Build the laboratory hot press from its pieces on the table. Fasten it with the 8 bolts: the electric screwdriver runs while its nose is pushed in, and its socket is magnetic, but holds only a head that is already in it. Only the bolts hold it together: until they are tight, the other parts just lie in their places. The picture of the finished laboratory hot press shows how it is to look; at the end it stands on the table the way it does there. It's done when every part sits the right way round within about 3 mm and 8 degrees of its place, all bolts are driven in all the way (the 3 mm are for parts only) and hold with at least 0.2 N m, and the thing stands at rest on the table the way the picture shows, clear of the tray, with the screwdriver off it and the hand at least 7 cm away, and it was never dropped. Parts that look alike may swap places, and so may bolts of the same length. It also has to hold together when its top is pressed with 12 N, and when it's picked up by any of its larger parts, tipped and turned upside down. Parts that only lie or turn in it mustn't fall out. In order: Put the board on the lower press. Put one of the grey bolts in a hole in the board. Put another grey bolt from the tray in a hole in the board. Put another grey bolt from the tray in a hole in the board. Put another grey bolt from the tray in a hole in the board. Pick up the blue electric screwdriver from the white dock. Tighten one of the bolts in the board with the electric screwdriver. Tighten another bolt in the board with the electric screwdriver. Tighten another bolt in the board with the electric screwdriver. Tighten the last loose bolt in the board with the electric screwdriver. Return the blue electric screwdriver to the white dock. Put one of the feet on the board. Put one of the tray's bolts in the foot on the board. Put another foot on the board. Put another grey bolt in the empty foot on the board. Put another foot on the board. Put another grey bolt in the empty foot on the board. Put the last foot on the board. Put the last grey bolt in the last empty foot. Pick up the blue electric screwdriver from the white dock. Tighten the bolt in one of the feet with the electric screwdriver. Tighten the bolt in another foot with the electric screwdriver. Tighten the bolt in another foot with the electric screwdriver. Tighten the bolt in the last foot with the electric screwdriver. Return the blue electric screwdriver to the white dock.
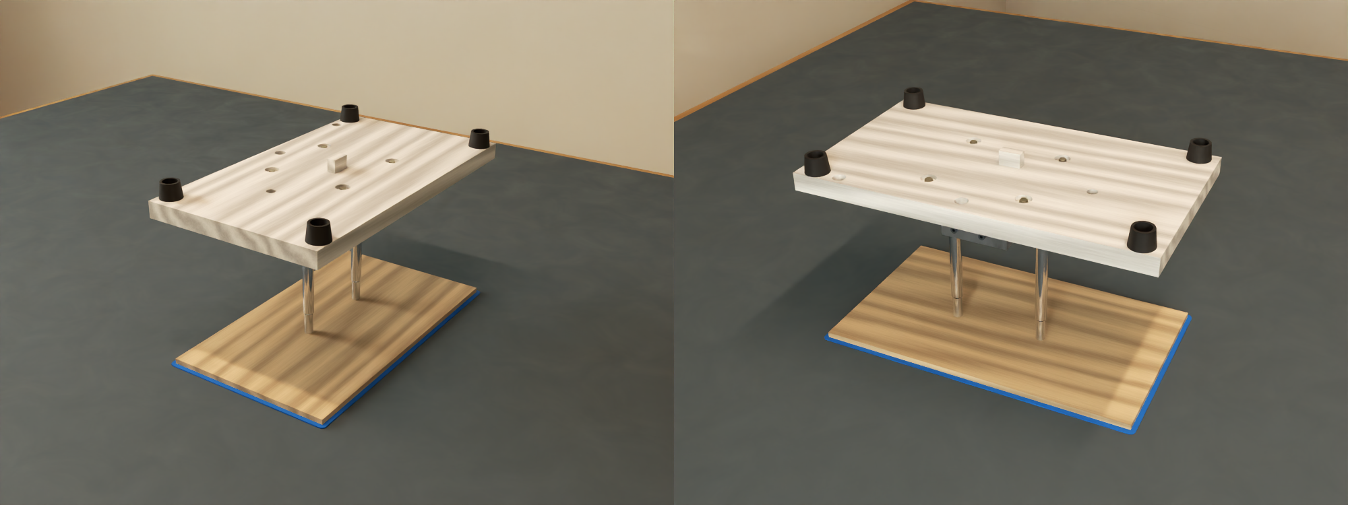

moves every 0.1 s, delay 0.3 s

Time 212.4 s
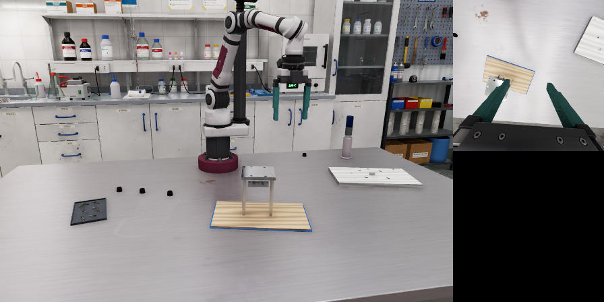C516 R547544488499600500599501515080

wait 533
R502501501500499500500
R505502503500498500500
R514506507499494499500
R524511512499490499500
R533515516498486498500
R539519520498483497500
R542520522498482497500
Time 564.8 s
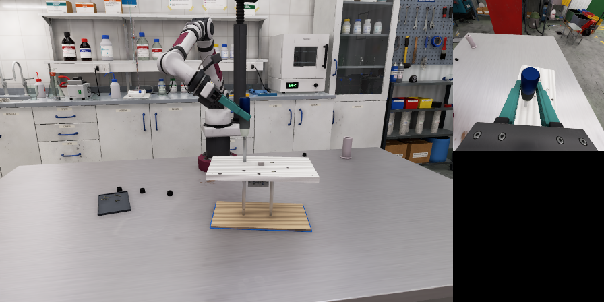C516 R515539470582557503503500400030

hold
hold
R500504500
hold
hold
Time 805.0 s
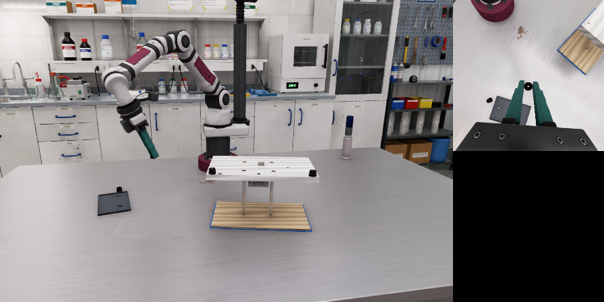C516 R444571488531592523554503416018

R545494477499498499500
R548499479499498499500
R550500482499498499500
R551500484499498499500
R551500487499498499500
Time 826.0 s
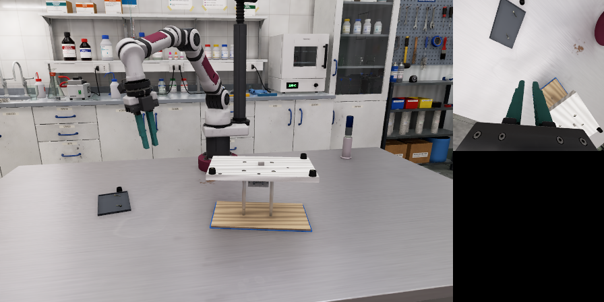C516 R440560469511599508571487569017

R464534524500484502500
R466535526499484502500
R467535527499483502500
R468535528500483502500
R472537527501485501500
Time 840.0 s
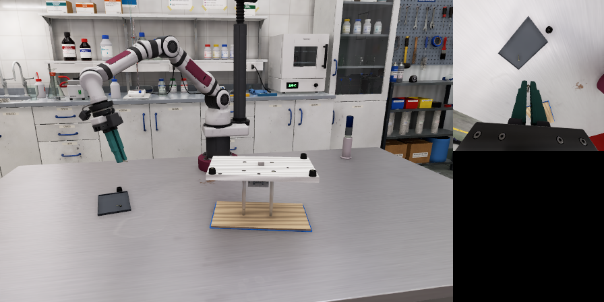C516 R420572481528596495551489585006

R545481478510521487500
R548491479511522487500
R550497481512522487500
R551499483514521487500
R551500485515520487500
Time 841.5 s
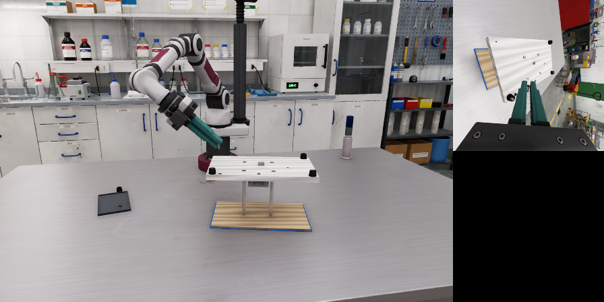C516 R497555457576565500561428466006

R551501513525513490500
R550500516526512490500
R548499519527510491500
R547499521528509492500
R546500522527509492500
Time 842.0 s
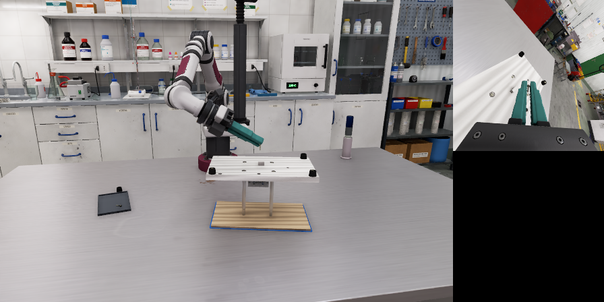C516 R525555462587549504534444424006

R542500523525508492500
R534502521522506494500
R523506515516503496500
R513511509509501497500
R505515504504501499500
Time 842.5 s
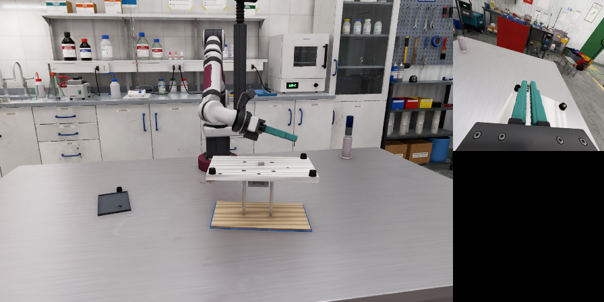C516 R551555473595531507513485402006

R501515502
hold
R500502500
hold
hold
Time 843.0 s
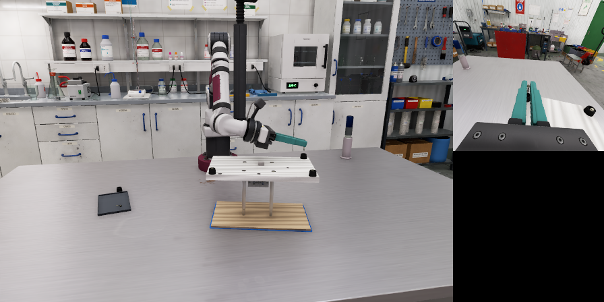C516 R557561478596526509509500400006

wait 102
R500502500
R500503500
R500504500
R500504500
R500504500
R501504500
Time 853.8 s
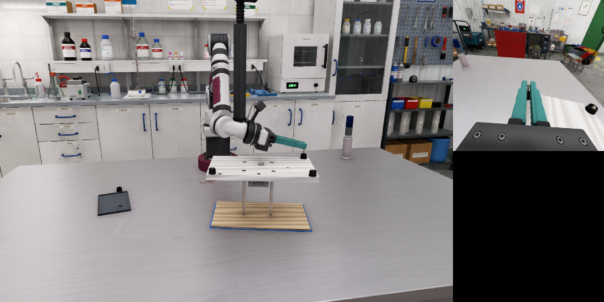C516 R557562478596526509509500400006

R501503500
R500502500
hold
R500501500
R500502500
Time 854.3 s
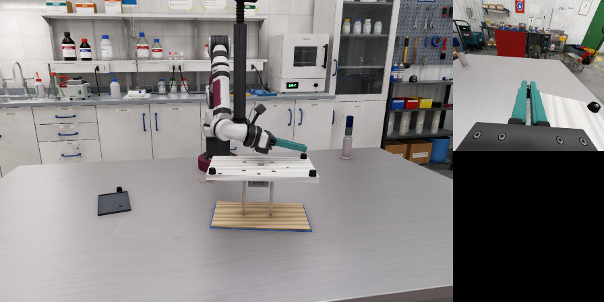C516 R558564478596526509509500400006

R500502500
R500502500
hold
R500502501
hold
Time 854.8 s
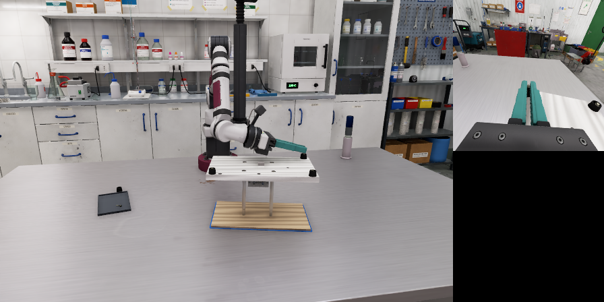C516 R558565477596526509509500400006

hold
hold
hold
hold
hold
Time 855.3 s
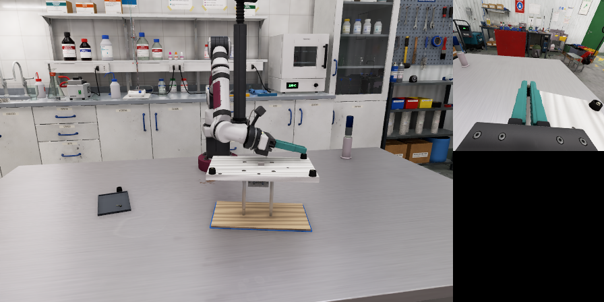C516 R558565478596526509509500400006

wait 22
R500500500500500500509
hold
hold
hold
hold
hold
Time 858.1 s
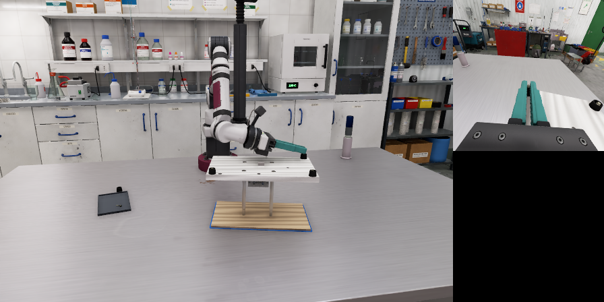C516 R558565478596526509509500400006

hold
hold
hold
hold
hold
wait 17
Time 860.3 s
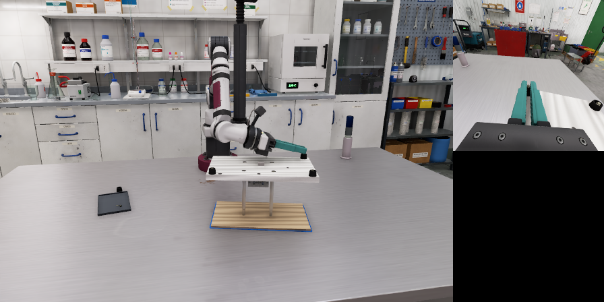C516 R558565478596526509509500400007

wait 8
R500500500500500500515
R500500500500500500508
hold
hold
hold
hold
hold
hold
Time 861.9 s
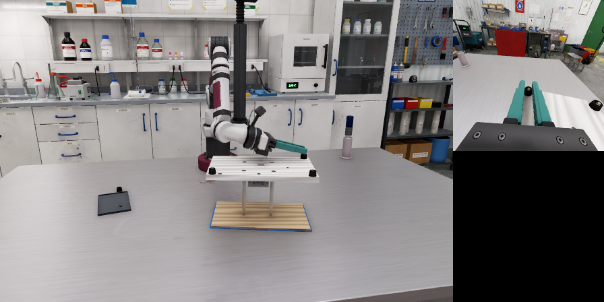C516 R558565478596526509509500400015

hold
hold
hold
hold
hold
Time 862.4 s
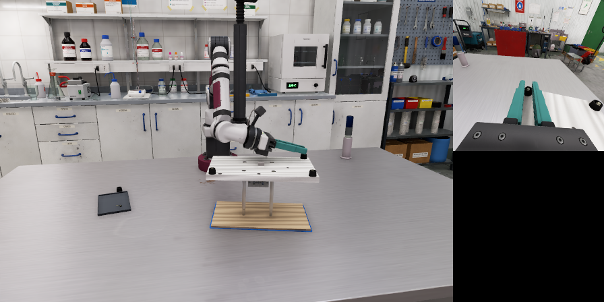C516 R558565478596526509509500400015

hold
hold
hold
hold
hold
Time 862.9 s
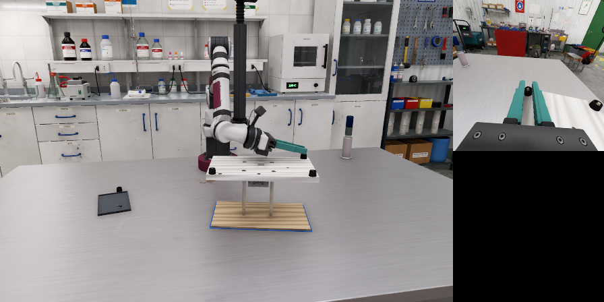C516 R558565478596526509509500400015

hold
hold
hold
hold
hold
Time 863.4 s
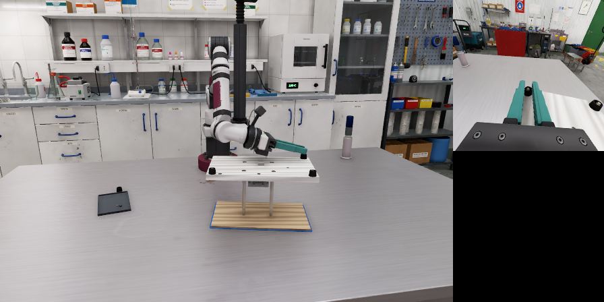C516 R558565478596526509509500400015

hold
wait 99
R500496500
R500487500
R498483498
R493487495500501501500
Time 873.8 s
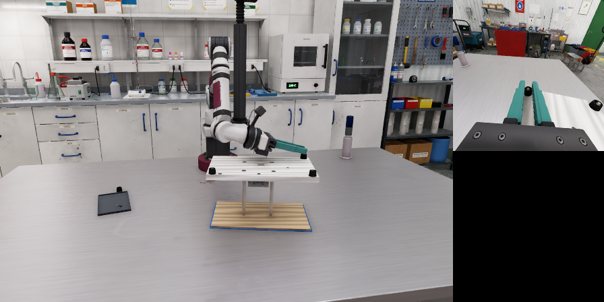C516 R558565478596526509509500400015

R485492491501503502500
R474497485501505504500
R464499481502506506500
R458500479502508507500
R454501479502509508517
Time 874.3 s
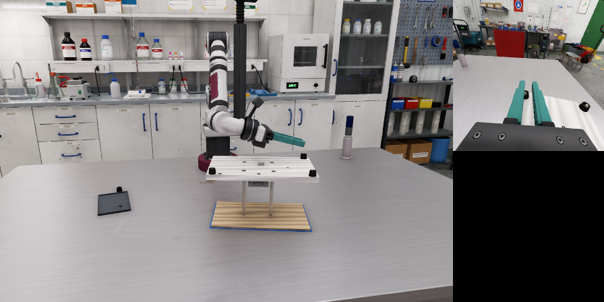C516 R554559476596528507507501400015

R452501481502509508500
R451501484502509508500
R451500486502510508500
R450500489503510508500
R449500491503510508500
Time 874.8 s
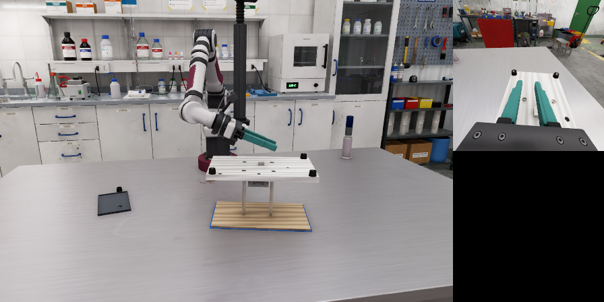C516 R531559465592540495492505400032

R449501494503510508500
R448501496504510508500
R449500499504510508500
R449500502503510508500
R448501505503510507500
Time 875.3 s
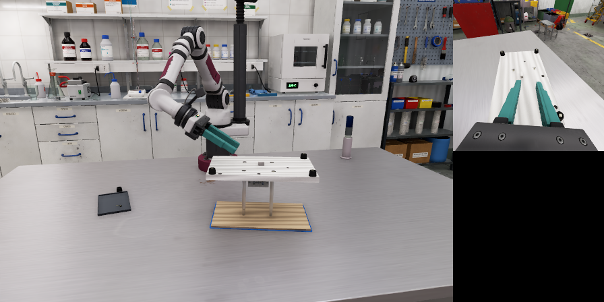C516 R503559460583553481473508404032

R449501507504511507500
R450500510505511508500
R450500512504511508500
R451501514504511507500
R452501518505511507500
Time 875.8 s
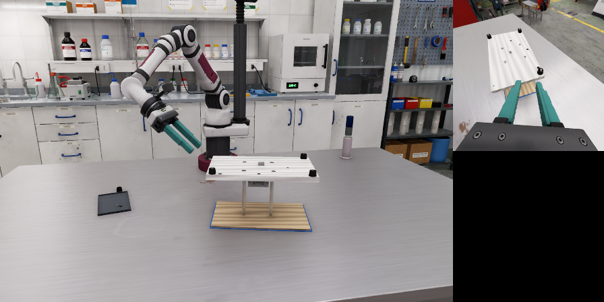C516 R475559462571564470454509412032

R453501520505512507500
R454502521505512507500
R455506523505511507500
R456512526505511507500
R458520528505512507500
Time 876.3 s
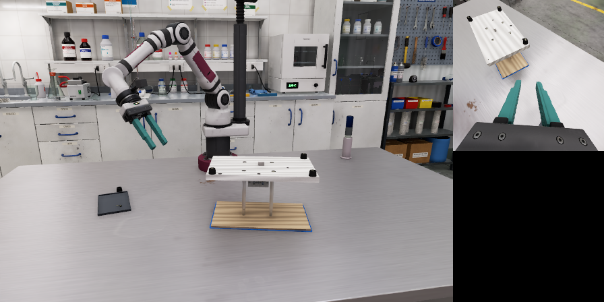C516 R446559472553576461433509426032

R463528529505511507500
R466533530504510506500
R467534531504511506500
R468535531505511506500
R470535532505510506500
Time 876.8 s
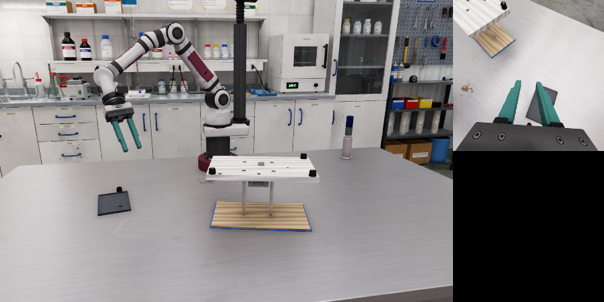C516 R424569487536584459419506442032

R474536531505510506500
R479538527504509505500
R484538520503507504500
R491535511
R496527505502501501500
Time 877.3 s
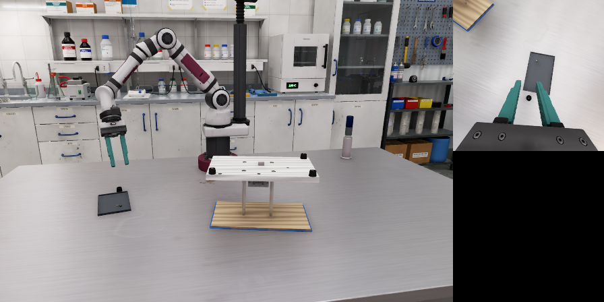C516 R410586502521589459410502458032

R499516502
R500507501
R500502500500501501500
R500501500
hold
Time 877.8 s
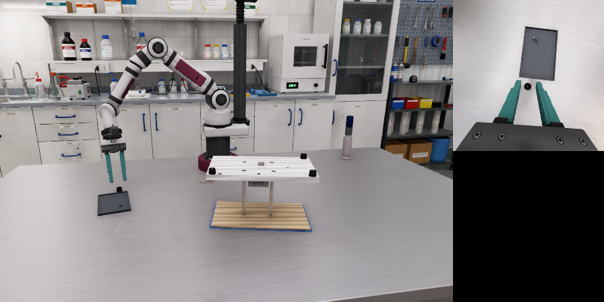C516 R405602508517591461407501463032

hold
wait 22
R500501501
R500504501
R499509501
R499512500
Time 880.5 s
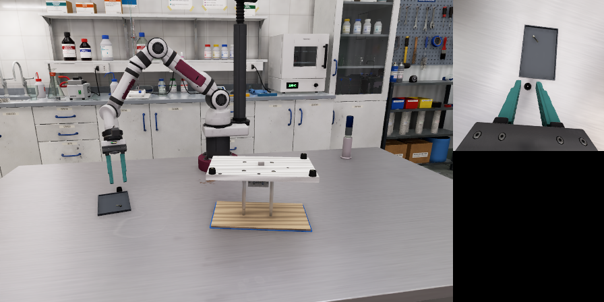C516 R405603508516591461407500464032

R500513500
R501511501
R501507501
R500503500
hold
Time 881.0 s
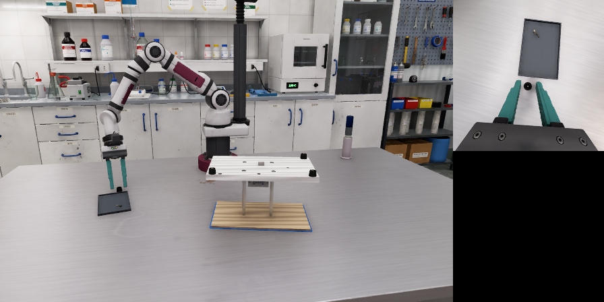C516 R405608508516591461407501464032

hold
R500500500500500500468
hold
hold
hold
hold
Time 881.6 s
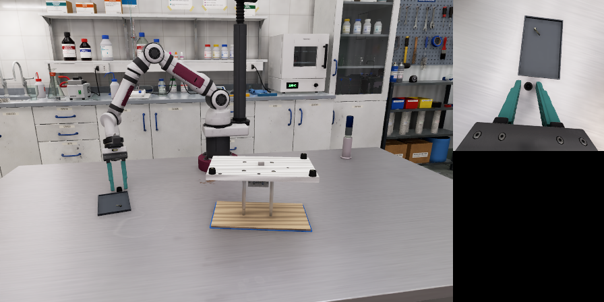C516 R405609508516591461407501464025

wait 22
R500495500
R500486500
R502482498500498500500
R507485494500496500500
R514487487500492500500
R524486480499488499500
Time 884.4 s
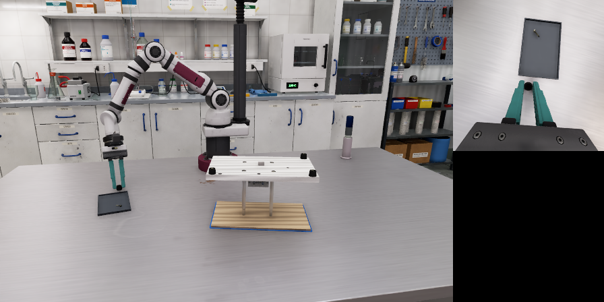C516 R405607508515591461407500464018

R532484476498484499500
R537482474498481499500
R540481475499480499500
R541480476499480499500
R542480478498480499500
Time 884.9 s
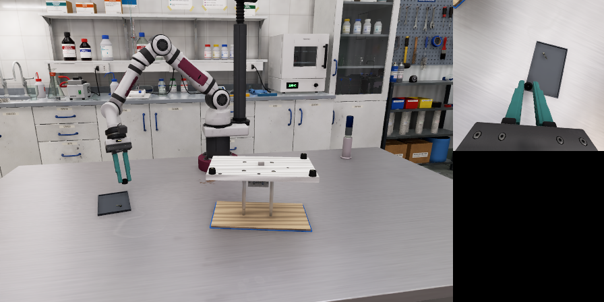C516 R415598500522591464415500448018

R544480481498480498500
R546480484499480498500
R547480486500479499500
R547479488500479499500
R547479489500480499500
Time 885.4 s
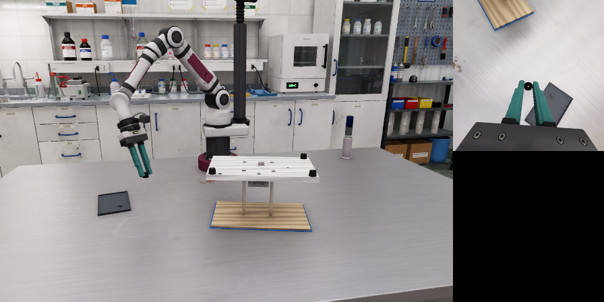C516 R440586487535590474442499418018

R547479492500480499500
R548479495500480499500
R548479498500480499500
R547478501501479499500
R545479504501480499500
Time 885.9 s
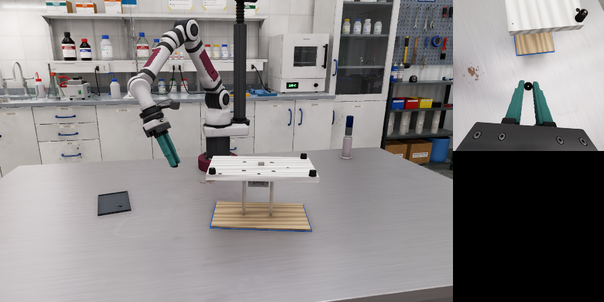C516 R465575481541590489477499403018

R542481506501482499500
R534487506501485499500
R522496504501490499500
R512506502500495499500
R505513501
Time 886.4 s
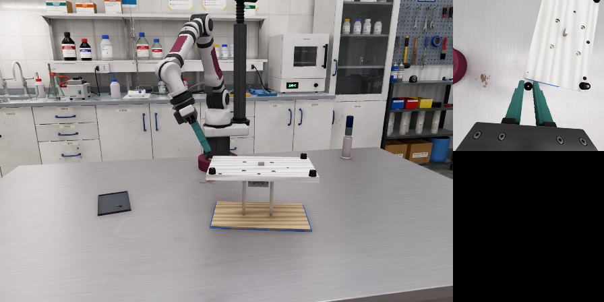C516 R487565482542591504510500400018

R501513500500500500500
hold
R500501500
hold
hold
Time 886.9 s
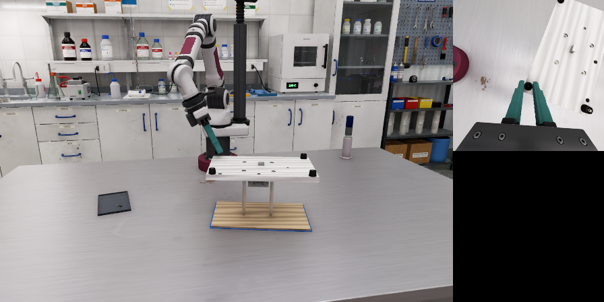C516 R494568483542591509519501402018

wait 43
R500501500
R500502500
R500502500
R499502500
R499503500
hold
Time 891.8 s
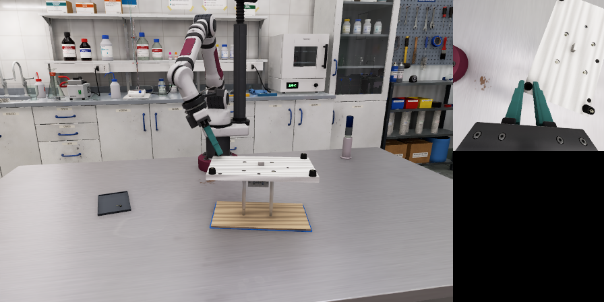C516 R494569483541591509519501402018

R500502500
hold
R500501500
hold
hold
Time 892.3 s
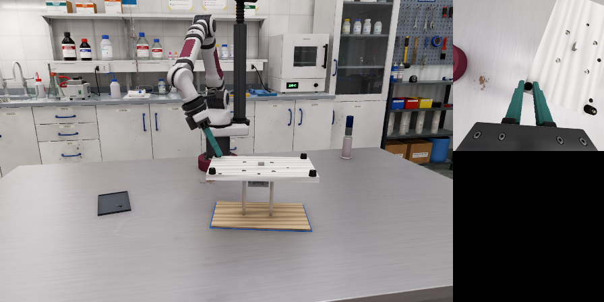C516 R493570483541591509519501402018

hold
hold
hold
hold
hold
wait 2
